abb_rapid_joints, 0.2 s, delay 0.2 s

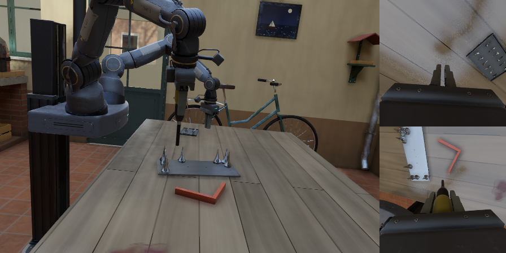R joints 21 29 -20 69 6 82 -50, 449 -474 283, -1 27 -96, 19 -94 -27, 35. L joints 15 58 20 77 -47 55 58, 572 217 79, 0 0 -100, -53 85 0, 8. Torso joints 548. Base. Camera 482 -1251 415, 0 97 -23, 100 2 9
T_ROB_R: MoveAbsJ [21.3,28.5,-20.1,68.9,6.0,81.8,-50.4], vmax, fine, tool0;
T_ROB_R: g_MoveTo 34.5;
T_ROB_L: MoveAbsJ [14.7,58.2,19.7,76.8,-46.6,54.7,58.2], vmax, fine, tool0;
T_ROB_L: g_MoveTo 7.9;
Set_torso [547.9];
Set_base [0.0,0.0,0.0];

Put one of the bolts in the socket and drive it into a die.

T_ROB_R: MoveAbsJ [20.8,24.5,-14.8,80.4,17.2,85.1,-48.1], vmax, fine, tool0;
T_ROB_R: g_MoveTo 0.3;
T_ROB_L: MoveAbsJ [28.6,53.3,24.1,88.2,-54.0,49.8,22.1], vmax, fine, tool0;
T_ROB_L: g_MoveTo 8.9;
